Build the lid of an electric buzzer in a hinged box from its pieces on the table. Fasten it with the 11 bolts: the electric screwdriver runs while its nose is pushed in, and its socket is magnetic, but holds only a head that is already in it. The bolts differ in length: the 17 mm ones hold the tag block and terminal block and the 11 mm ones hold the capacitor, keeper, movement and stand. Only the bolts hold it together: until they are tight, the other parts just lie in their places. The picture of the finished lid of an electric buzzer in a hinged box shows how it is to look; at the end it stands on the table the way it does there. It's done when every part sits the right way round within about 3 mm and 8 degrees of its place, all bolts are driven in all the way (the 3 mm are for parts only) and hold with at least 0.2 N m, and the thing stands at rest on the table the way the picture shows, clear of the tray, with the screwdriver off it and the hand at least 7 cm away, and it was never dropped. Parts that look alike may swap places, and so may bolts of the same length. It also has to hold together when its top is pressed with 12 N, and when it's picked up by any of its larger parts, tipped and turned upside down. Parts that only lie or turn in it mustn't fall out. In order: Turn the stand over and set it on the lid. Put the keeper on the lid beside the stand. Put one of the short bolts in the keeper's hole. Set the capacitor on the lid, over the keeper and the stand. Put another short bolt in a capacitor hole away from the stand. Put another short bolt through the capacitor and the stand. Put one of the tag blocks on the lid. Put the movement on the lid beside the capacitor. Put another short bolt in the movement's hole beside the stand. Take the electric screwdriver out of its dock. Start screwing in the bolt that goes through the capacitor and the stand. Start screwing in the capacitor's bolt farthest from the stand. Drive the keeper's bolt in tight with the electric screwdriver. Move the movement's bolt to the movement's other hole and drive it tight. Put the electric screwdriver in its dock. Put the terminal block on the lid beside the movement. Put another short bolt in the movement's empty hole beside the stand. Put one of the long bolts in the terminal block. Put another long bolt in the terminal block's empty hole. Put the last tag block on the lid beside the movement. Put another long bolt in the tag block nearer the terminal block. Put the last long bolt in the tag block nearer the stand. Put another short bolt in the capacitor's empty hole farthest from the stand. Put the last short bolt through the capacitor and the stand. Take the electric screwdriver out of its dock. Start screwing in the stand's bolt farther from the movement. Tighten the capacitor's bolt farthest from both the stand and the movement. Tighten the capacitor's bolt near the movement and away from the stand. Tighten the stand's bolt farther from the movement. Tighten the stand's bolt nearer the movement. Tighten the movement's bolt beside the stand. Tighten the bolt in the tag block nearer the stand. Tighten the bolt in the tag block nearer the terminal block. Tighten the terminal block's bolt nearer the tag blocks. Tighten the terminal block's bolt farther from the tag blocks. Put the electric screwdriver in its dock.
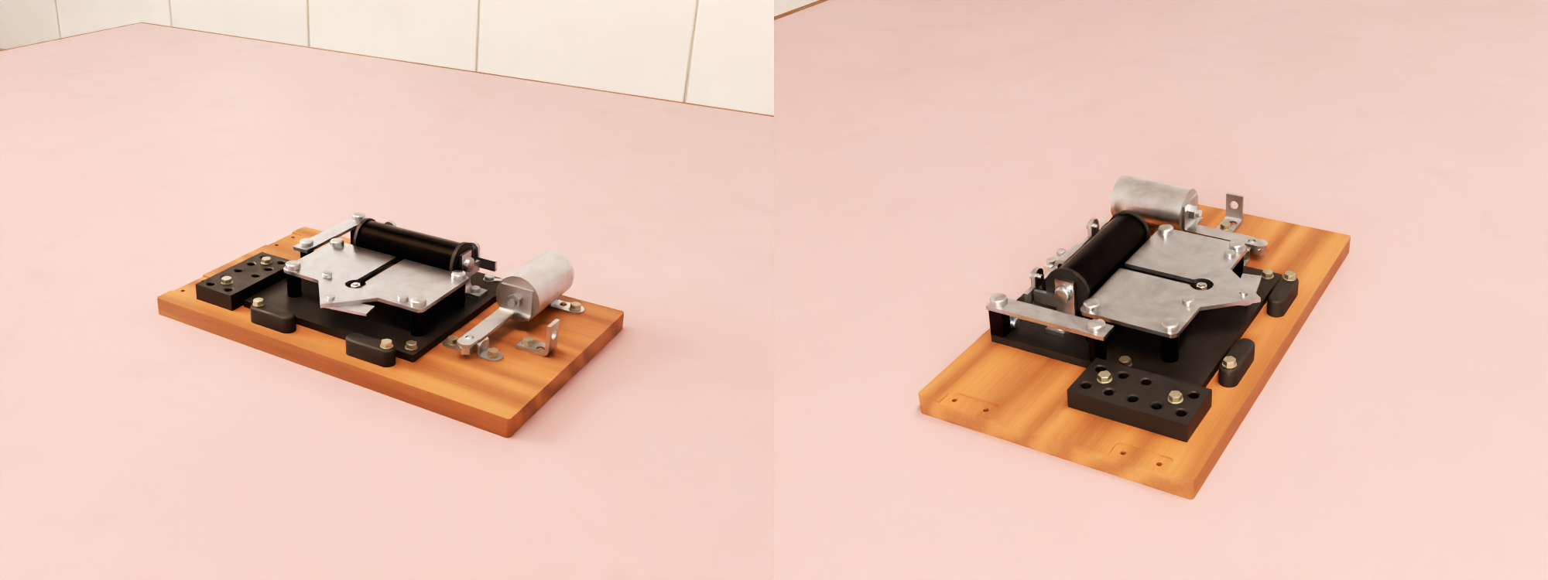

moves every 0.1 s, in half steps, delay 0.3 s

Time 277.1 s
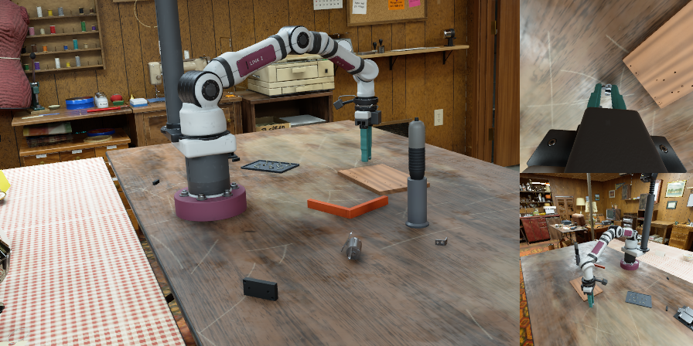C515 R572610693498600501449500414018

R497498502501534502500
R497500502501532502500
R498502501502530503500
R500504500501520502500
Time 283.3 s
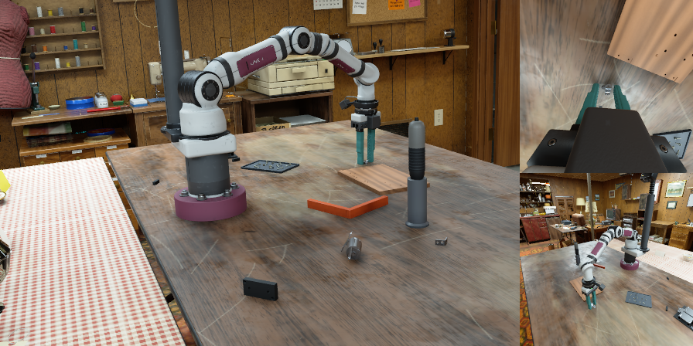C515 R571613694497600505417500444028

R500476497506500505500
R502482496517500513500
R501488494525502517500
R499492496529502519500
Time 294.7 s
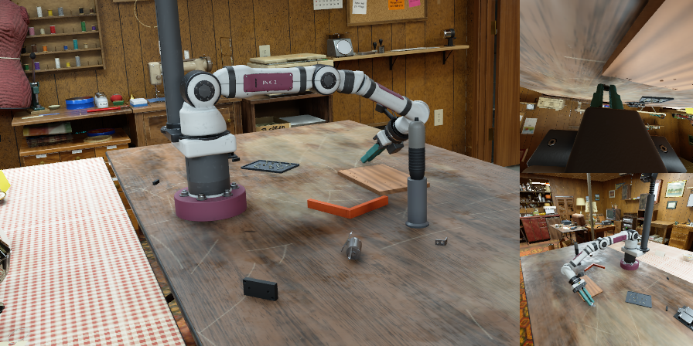C515 R572609691457562566418503443011

R502496499511478475500
R503496500511476475500
R501498502511476475500
R500498500512478476500
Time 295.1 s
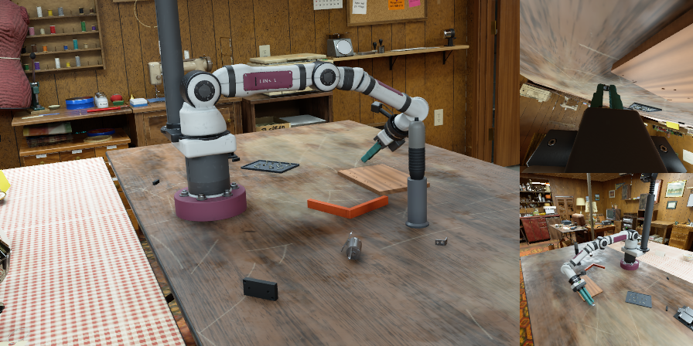C515 R572609691458564564430522432011

R500496500512478476500
R501496502511476475500
R501496502513476473500
R500498500513478473500
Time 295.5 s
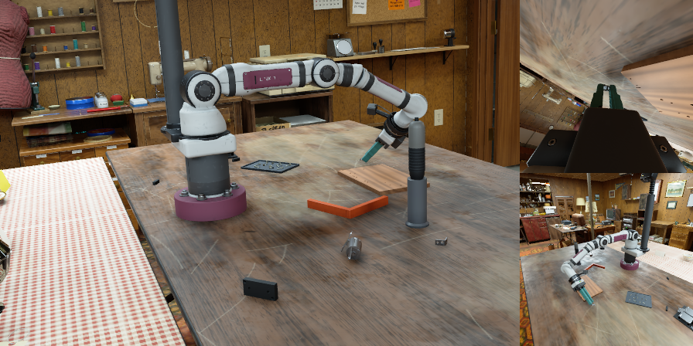C515 R572608691459566563446538425011

R502496499511478475500
R500498500511476475500
R500498500511476475500
R500500500511478475500
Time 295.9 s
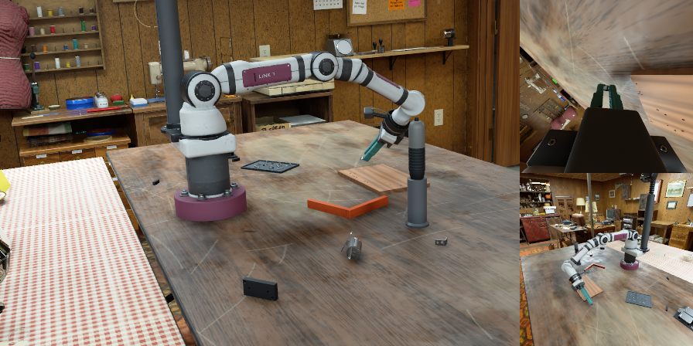C515 R571607692462569562472555421011

R500500500512478476500
R500498500512478476500
R502498499511476475500
R501498502511476475500
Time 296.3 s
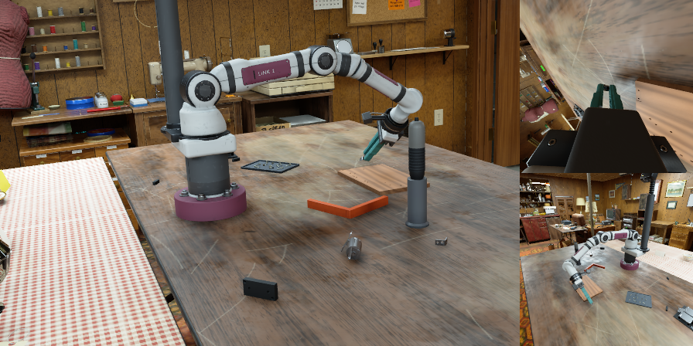C515 R571607691464570561497565424011

R501498502511478475500
R500498500511478475500
R502500499511476475500
R501498502511476475500
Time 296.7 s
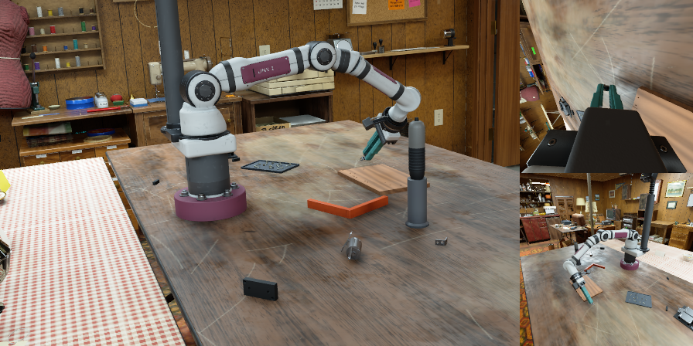C515 R571607691467572562523569432011

R501498502512478476500
R500498500512478476500
R500498500513478473500
R500498500513478473500
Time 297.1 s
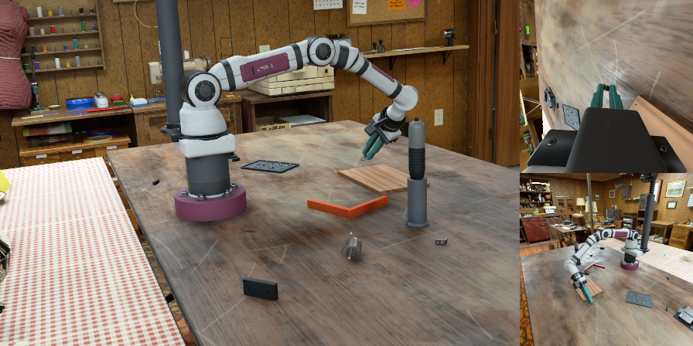C515 R571606691470572562547568444011

R500500500511476475500
R500500500511476475500
R501498502512478476500
R503496500512478476500
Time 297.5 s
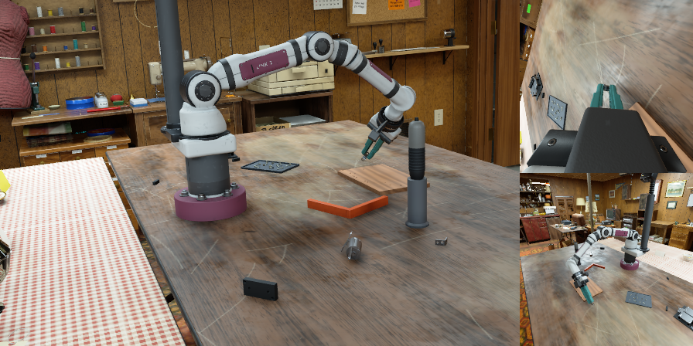C515 R571606691473572564568561460011

R502498499511476475500
R502498499511478475500
R502498499511478475500
R500498500513476473500
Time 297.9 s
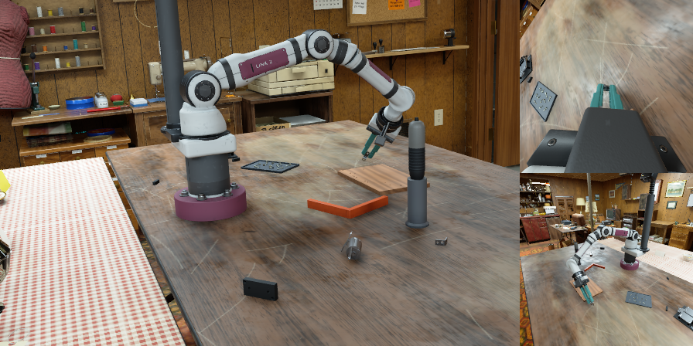C515 R572606691475571566584549479011

R500498500514478475500
R502500499512478476500
R502500499511478475500
R500500500511476475500
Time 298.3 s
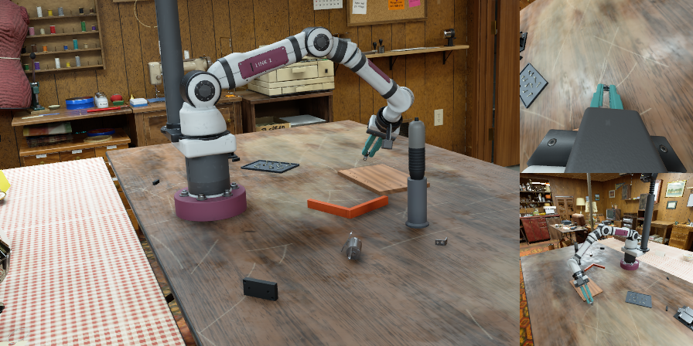C515 R572606691477569568595532498011

R500500500511476475500
R501500502512478476500
R500502503512482479500
R498508501507488485500
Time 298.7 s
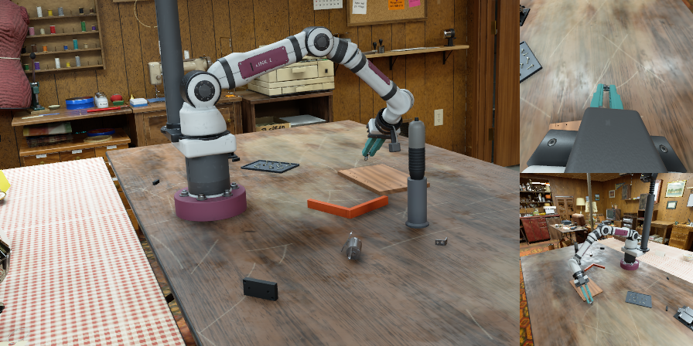C515 R572606691478568570598514517011

R499512498502494493500
R500512500
R500508500
hold
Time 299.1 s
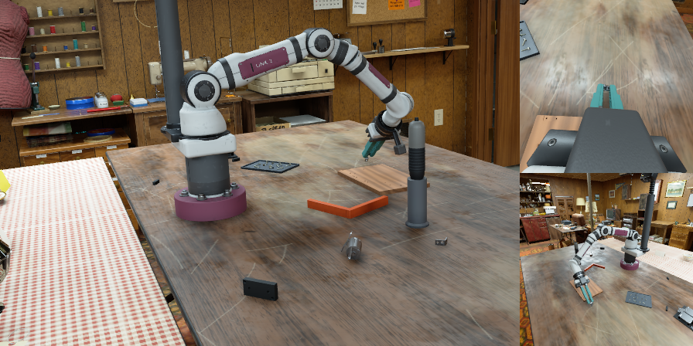C515 R572607691479566572596499529011

R500500500500500500521
hold
hold
hold
hold
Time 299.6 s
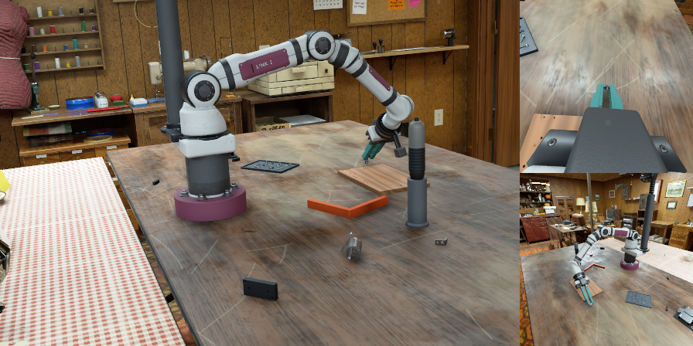C515 R572609691479566572596499529011

hold
hold
hold
hold
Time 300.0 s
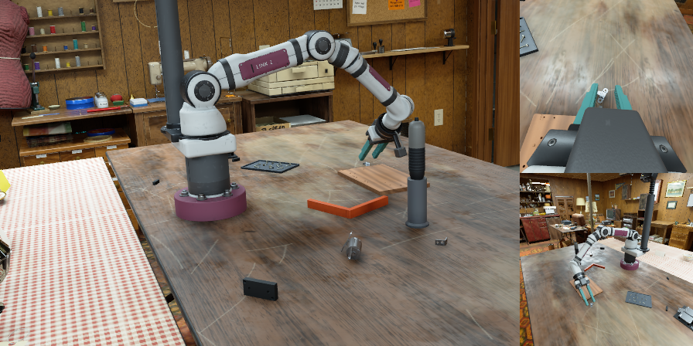C515 R572609691479566572596499530032

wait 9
R502496499
R502492496
R501482492
R503474490
R501478492494508502500
R502488496489520505500
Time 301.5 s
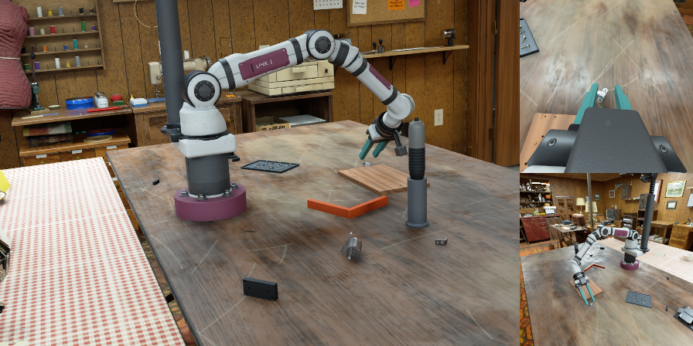C515 R572608690479566572596499530032

R500496500486526508500
R498500501484528509516
R498502501483530510500
R500502500482530509500
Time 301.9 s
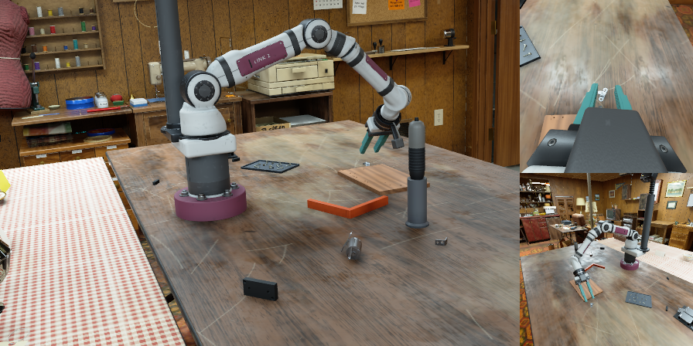C515 R573604689483568571597501522032

R501502502482528509500
R500504503482528509500
R500504503483530510500
R498504501484530509500
